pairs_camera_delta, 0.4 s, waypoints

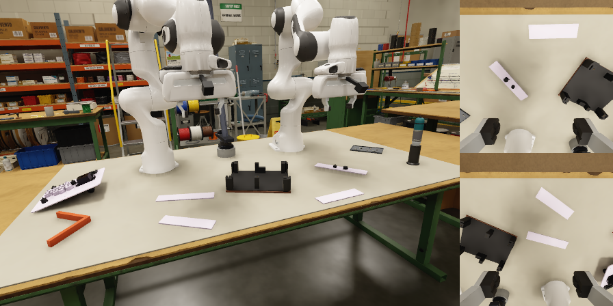R -79 -117 719, 5 96 29, -95 14 -29, 80. L 382 -164 894, 6 96 29, -95 14 -29, 80. Camera 1172, -5 -96 -29

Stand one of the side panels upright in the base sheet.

R: position x=+2 y=-1 z=+3 rotation rx=+0.2 ry=+0.2 rz=-0.6 | L: position x=-1 y=+3 z=-2 rotation rx=+0.1 ry=+1.0 rz=+0.3 grip=-5
